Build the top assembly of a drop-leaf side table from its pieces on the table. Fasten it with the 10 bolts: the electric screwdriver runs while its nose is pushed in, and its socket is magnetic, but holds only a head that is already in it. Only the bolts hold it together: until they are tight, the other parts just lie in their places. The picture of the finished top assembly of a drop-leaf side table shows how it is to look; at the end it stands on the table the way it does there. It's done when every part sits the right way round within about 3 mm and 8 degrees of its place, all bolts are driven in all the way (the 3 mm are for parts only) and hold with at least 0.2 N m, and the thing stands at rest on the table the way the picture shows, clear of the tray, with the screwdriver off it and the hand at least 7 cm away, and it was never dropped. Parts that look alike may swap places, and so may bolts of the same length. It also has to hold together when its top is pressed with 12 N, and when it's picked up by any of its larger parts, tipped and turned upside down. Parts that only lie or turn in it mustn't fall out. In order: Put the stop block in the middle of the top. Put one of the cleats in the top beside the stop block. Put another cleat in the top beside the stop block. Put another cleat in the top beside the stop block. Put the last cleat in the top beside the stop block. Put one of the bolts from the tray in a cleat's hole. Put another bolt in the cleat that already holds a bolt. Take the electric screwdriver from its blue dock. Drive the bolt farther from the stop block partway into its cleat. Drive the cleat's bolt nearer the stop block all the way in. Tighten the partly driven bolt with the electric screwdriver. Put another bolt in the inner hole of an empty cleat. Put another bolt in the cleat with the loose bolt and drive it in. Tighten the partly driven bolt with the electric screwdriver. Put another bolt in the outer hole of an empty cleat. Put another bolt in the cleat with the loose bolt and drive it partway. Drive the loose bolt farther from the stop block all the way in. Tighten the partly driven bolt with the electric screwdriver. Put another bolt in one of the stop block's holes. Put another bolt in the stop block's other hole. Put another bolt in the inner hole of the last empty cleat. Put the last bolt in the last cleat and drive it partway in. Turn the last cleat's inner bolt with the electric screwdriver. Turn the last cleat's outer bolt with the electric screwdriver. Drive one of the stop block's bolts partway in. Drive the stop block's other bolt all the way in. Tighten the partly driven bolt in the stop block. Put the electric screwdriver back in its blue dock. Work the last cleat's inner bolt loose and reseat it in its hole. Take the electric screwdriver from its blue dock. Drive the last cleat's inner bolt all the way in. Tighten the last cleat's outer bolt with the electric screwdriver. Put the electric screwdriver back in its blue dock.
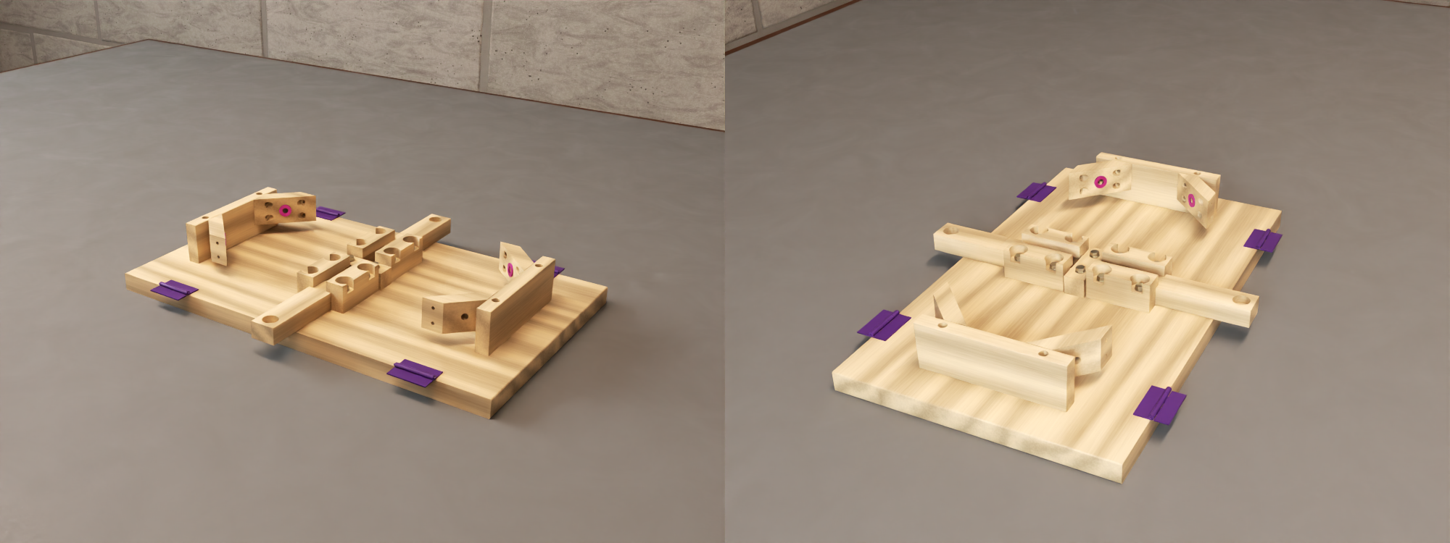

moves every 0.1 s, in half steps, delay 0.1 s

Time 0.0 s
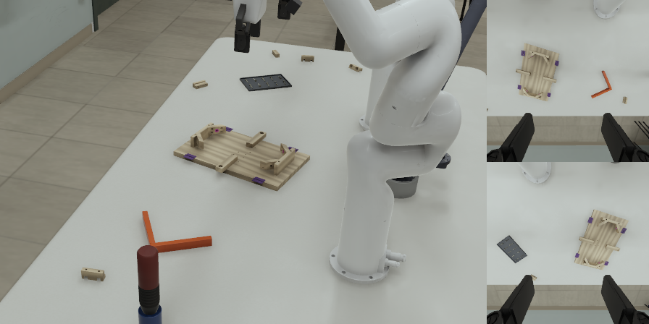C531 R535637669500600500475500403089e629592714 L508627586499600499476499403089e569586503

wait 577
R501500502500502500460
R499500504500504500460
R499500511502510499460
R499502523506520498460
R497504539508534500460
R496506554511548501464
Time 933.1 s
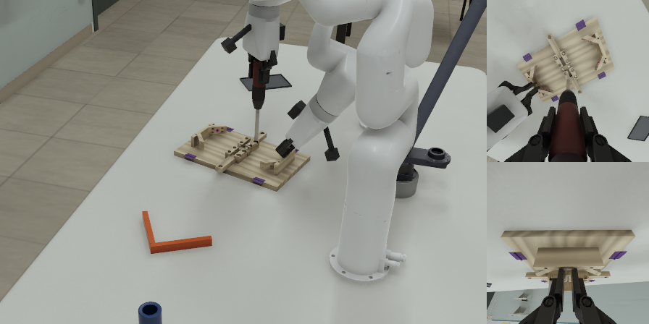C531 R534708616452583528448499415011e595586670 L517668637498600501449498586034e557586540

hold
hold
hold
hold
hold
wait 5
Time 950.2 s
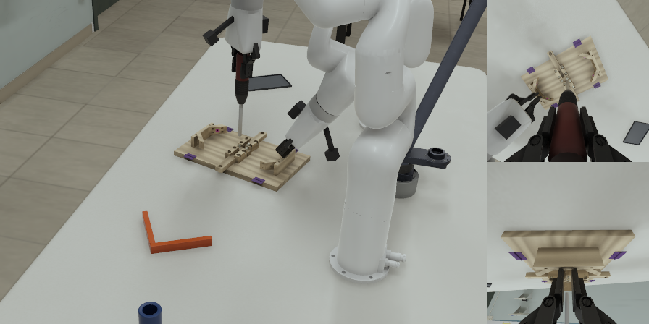C531 R534708616452583528448499415011e595586670 L506662633497600500450499586034e555586540

hold
hold
hold
hold
hold
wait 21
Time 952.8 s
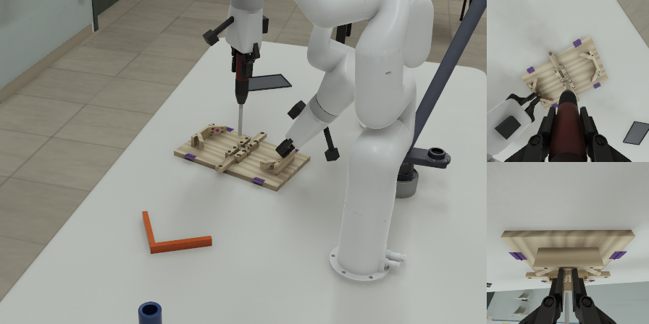C531 R534708616452583528448499415011e595586670 L506662633497600500450499586034e555586540

hold
hold
hold
hold
hold
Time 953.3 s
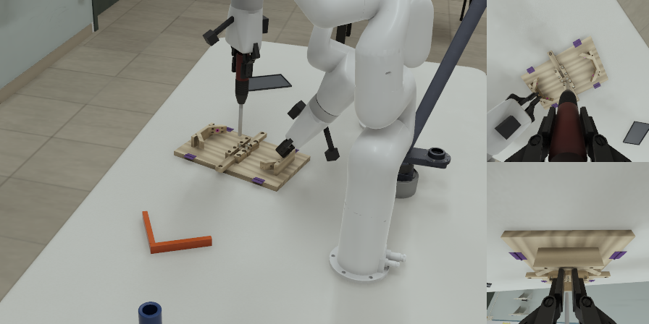C531 R534708616452583528448499415011e595586670 L506662633497600500450499586034e555586540

hold
hold
hold
hold
hold
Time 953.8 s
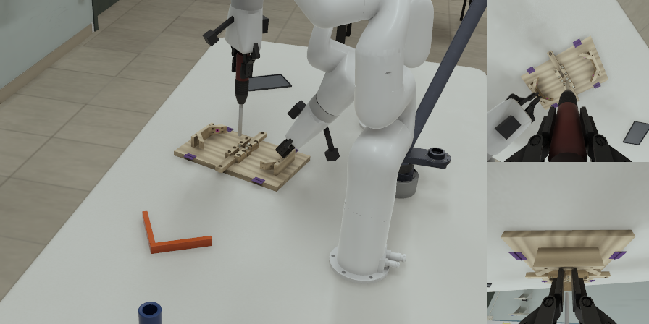C531 R534708616452583528448499415011e595586670 L506662633497600500450499586034e555586540

hold
hold
hold
hold
hold
hold
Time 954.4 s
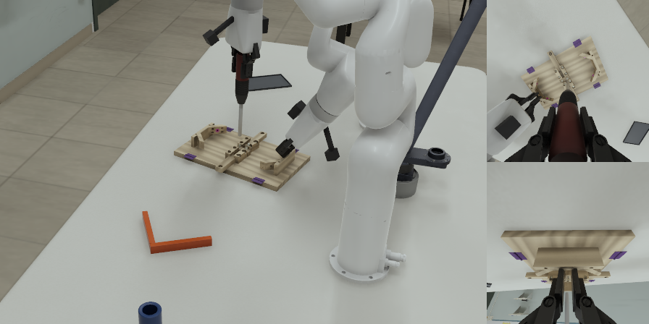C531 R534708616452583528448499415011e595586670 L506662633497600500450499586034e555586540

hold
hold
hold
hold
hold
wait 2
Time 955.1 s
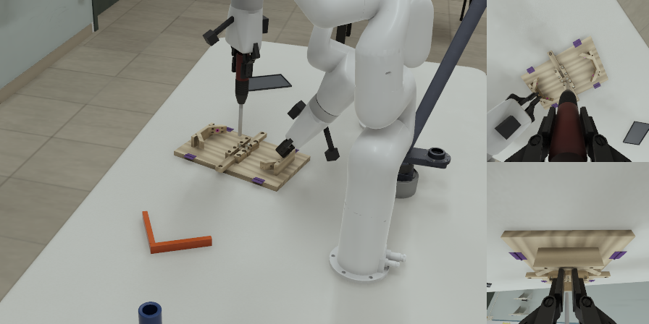C531 R534708616452583528448499415011e595586670 L506662633497600500450499586034e555586540

hold
hold
hold
hold
hold
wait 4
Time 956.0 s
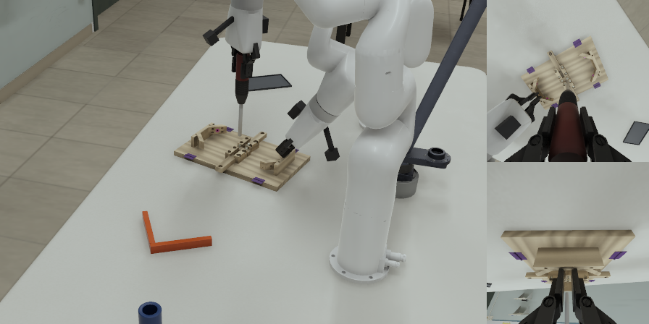C531 R534708616452583528448499415011e595586670 L506662633497600500450499586034e555586540

hold
hold
hold
hold
hold
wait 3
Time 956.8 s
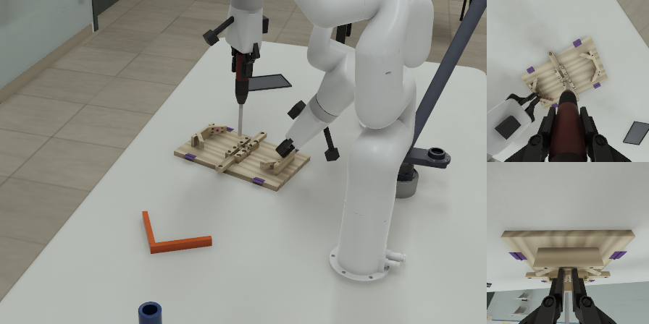C531 R534708616452583528448499415011e595586670 L506662633497600500450499586034e555586540

hold
hold
hold
hold
hold
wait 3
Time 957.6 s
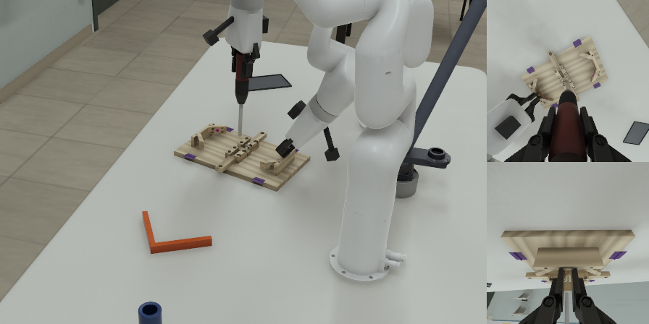C531 R534708616452583528448499415011e595586670 L506662633497600500450499586034e555586540

hold
hold
hold
hold
hold
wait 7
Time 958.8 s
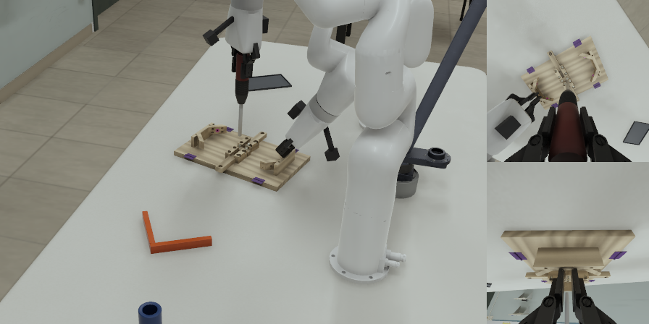C531 R534708616452583528448499415011e595586670 L506662633497600500450499586034e555586540

hold
hold
hold
hold
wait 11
L500500500
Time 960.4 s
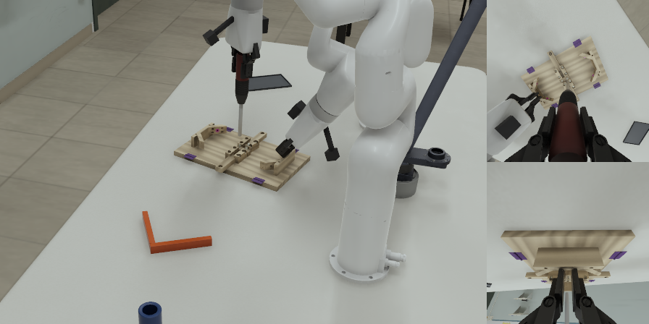C531 R534708616452583528448499415011e595586670 L506662633497600500450499586034e555586540

L502506499
L501512497
L501516497
L499514498
L499516496
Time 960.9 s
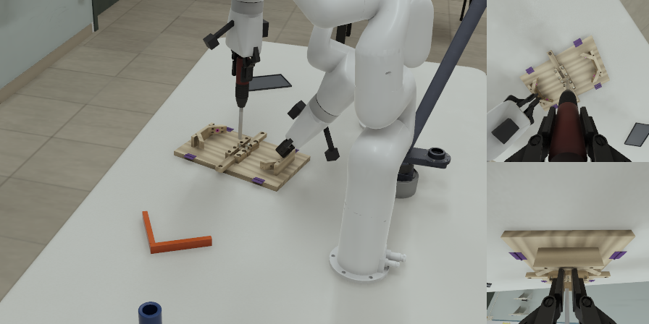C531 R534708616452583528448499415011e595586670 L506666633497600499450499586034e555586540

L499514496
L499508498
L500504500
hold
L499502498
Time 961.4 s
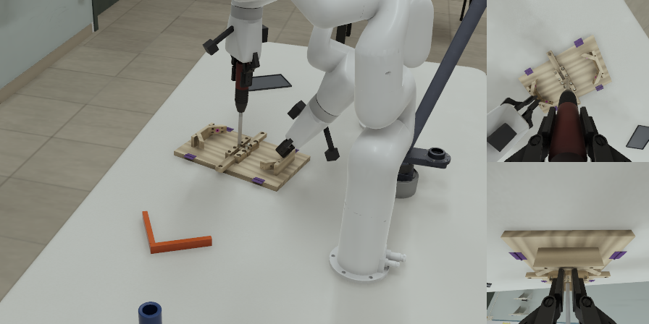C531 R534708616452583528448499415011e595586670 L506668632497600499450499586034e555586540

L500500500
L500500500
hold
L500500500
hold
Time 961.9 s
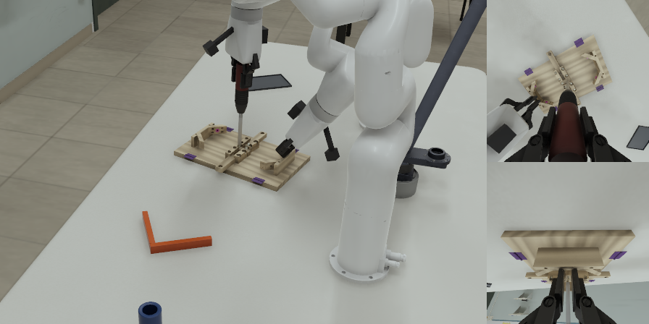C531 R534708616452583528448499415011e595586670 L506669632497600500450499586034e555586540

hold
hold
hold
hold
hold
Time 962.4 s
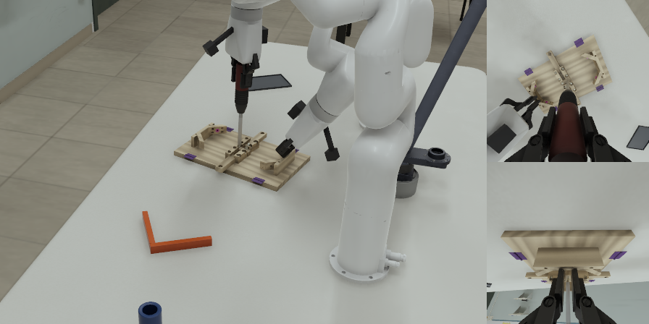C531 R534708616452583528448499415011e595586670 L506669632497600500450499586034e555586540

hold
hold
hold
hold
hold
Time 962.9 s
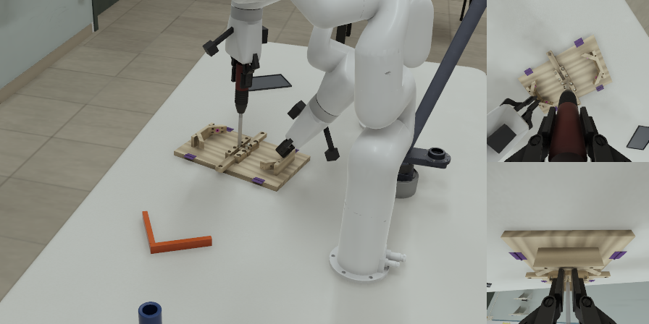C531 R534708616452583528448499415011e595586670 L506669632497600500450499586034e555586540

hold
hold
hold
hold
hold
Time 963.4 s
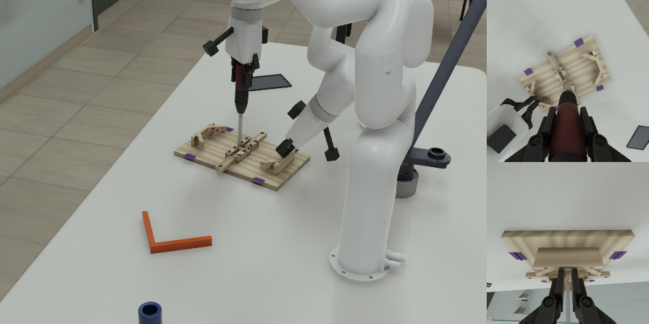C531 R534708616452583528448499415011e595586670 L506669632497600500450499586034e555586540

hold
hold
hold
hold
hold
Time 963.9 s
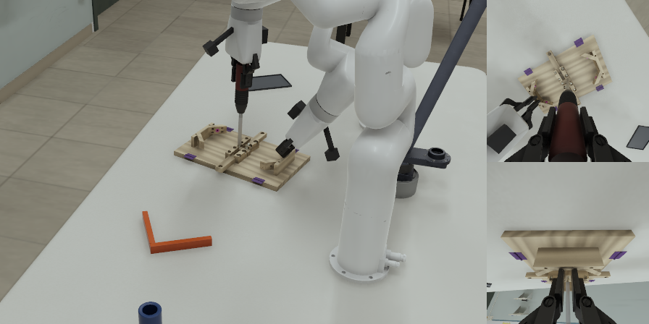C531 R534708616452583528448499415011e595586670 L506669632497600500450499586034e555586540

hold
hold
hold
hold
hold
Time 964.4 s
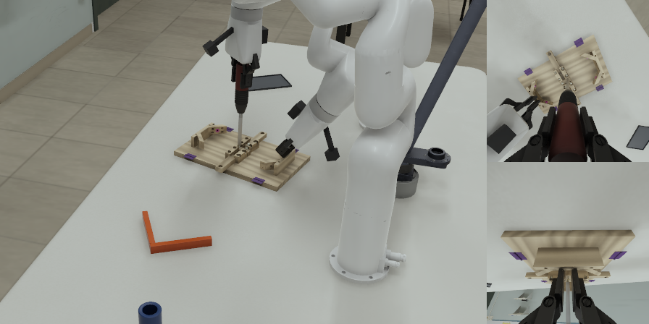C531 R534708616452583528448499415011e595586670 L506669632497600500450499586034e555586540

hold
hold
hold
hold
L500502500
hold
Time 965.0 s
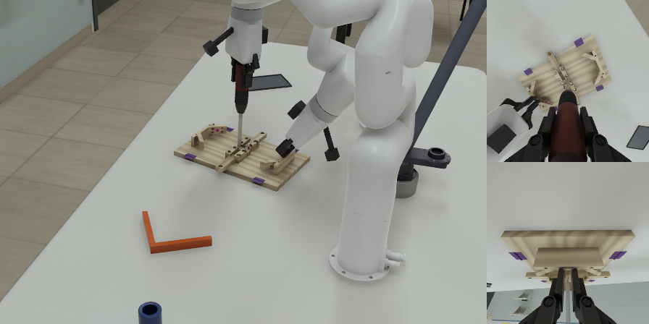C531 R534708616452583528448499415011e595586670 L506669632497600500450499586034e555586540

L499506498
L501512496
L501516496
L501514496
hold
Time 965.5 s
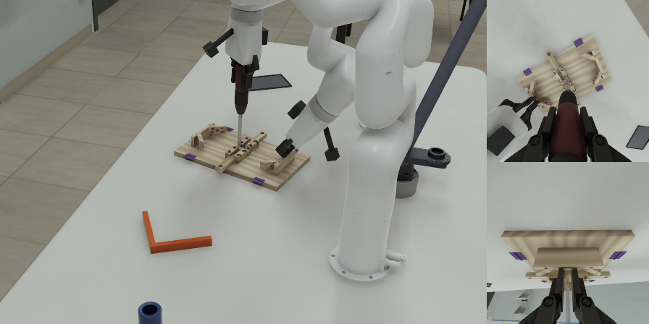C531 R534708616452583528448499415011e595586670 L506670632496600501450498586034e555586539

L503514495
L503516495
L503514497
hold
hold
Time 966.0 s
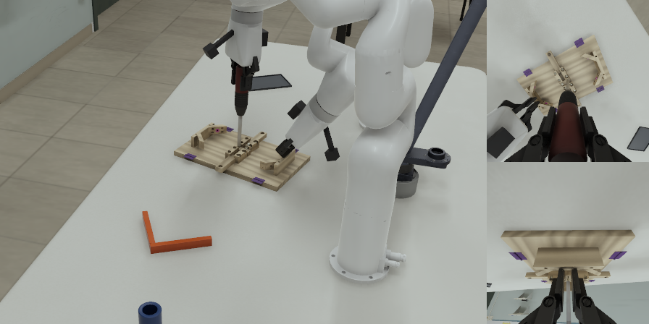C531 R534708616452583528448499415011e595586670 L506670632496600500450498586034e555586539

hold
hold
hold
hold
hold
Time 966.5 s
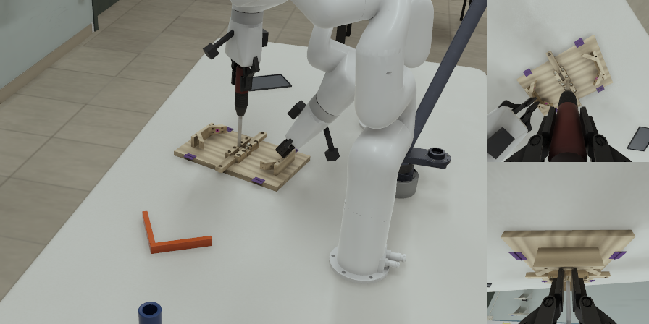C531 R534708616452583528448499415011e595586670 L506670632496600500450498586034e555586539

hold
L503512497
hold
L501514497
hold
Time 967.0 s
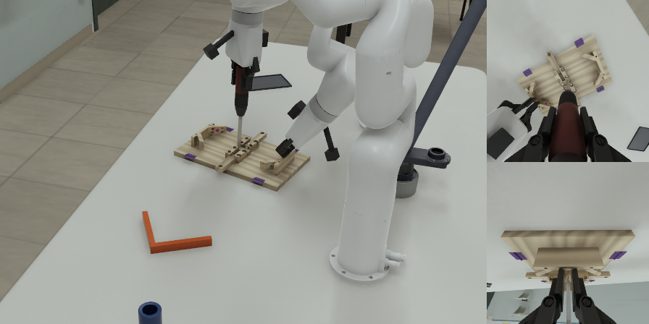C531 R534708616452583528448499415011e595586670 L506671632496600500450498586034e555586539

L501512497
hold
hold
hold
hold
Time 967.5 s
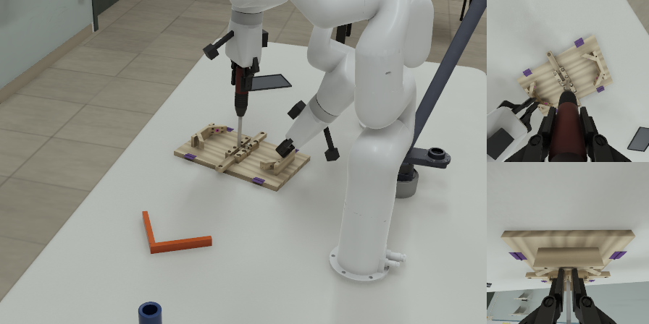C531 R534708616452583528448499415011e595586670 L506671632496600500450498586034e555586539

hold
hold
L503512497
hold
L501508497
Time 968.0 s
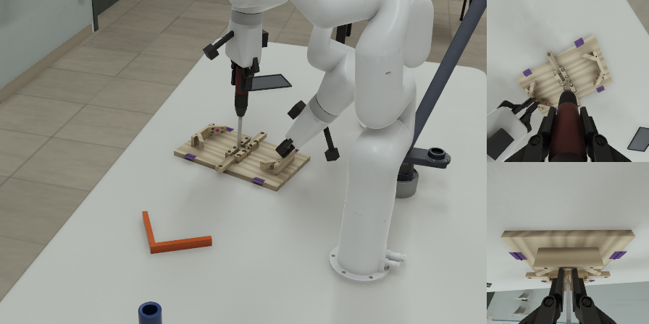C531 R534708616452583528448499415011e595586670 L506671632496600500450498586034e555586539

L499504498
L499500498
L500500500
L500498500
L500498500497500499500
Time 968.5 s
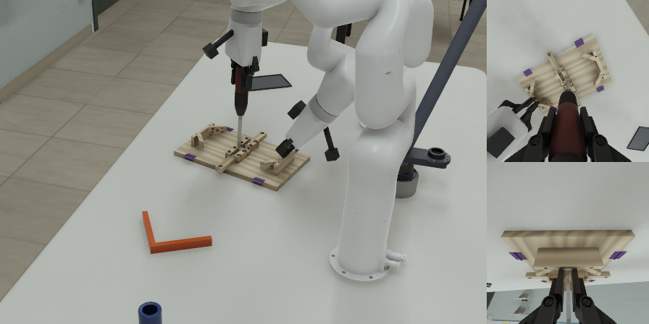C531 R534708616452583528448499415011e595586670 L506670632497600500450498586034e555586540

hold
hold
hold
hold
hold
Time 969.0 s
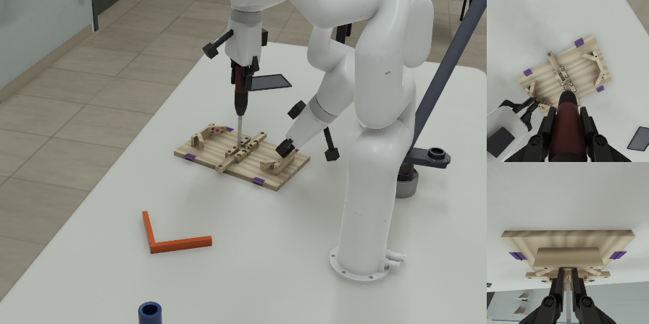C531 R534708616452583528448499415011e595586670 L506670632497600500450498586034e555586540

hold
hold
hold
hold
hold
hold
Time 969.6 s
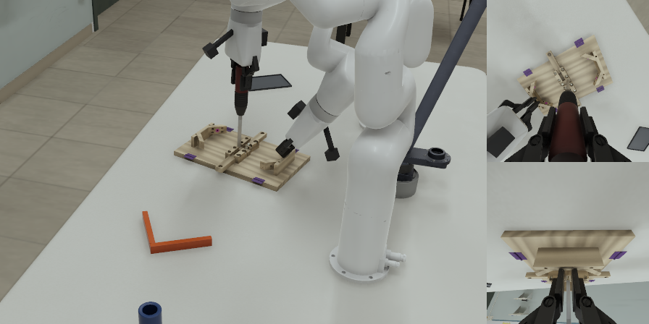C531 R534708616452583528448499415011e595586670 L506670632497600500450498586034e555586540

hold
hold
hold
hold
hold
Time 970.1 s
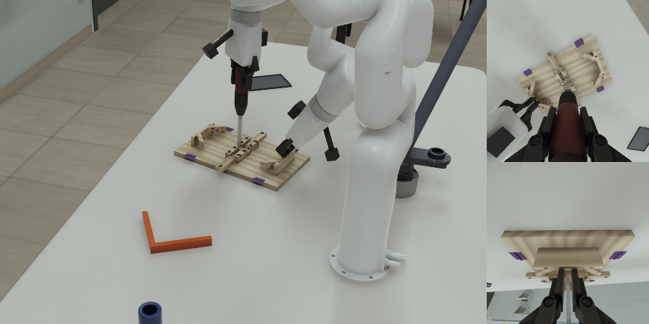C531 R534708616452583528448499415011e595586670 L506670632497600500450498586034e555586540

hold
hold
hold
hold
hold
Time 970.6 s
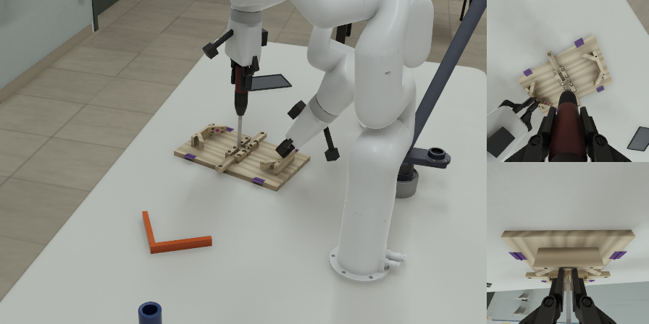C531 R534708616452583528448499415011e595586670 L506670632497600500450498586034e555586540

L500496500
L500492500
L501488502
L503486501
L503486501
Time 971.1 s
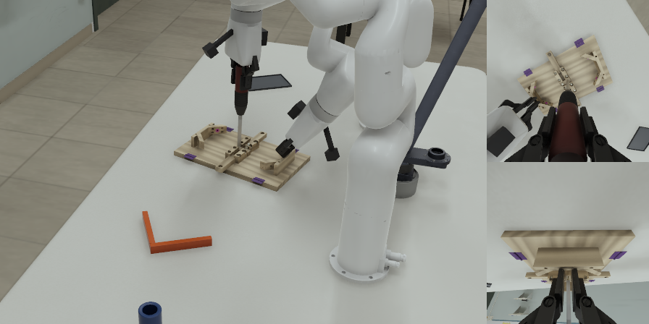C531 R534708616452583528448499415011e595586670 L506669632497600499450499586034e555586540

L502488499
L504480499
L510480497
L519482494
L524484490
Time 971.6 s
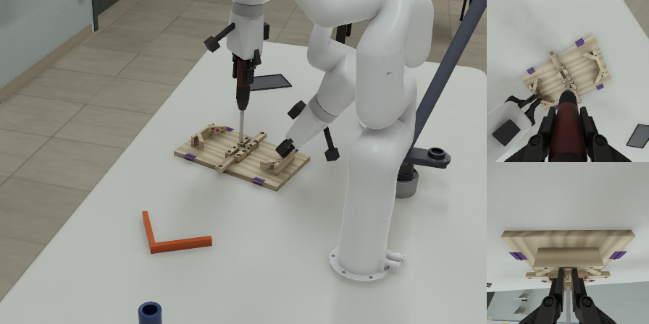C531 R534708616452583528448499415011e595586670 L508665631497600499450499586034e557585539

L523486493
L513492496
L506498498
hold
hold
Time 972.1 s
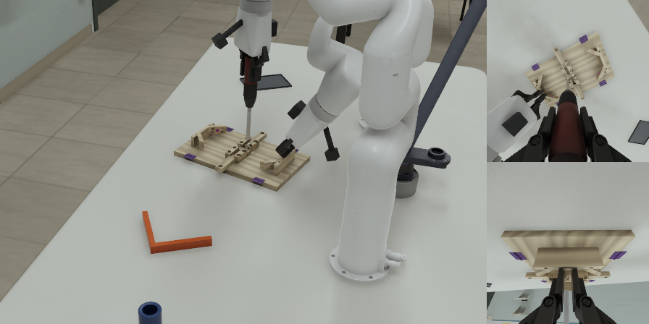C531 R534708616452583528448499415011e595586670 L511663630497600499450499586034e560585537

hold
hold
hold
hold
hold
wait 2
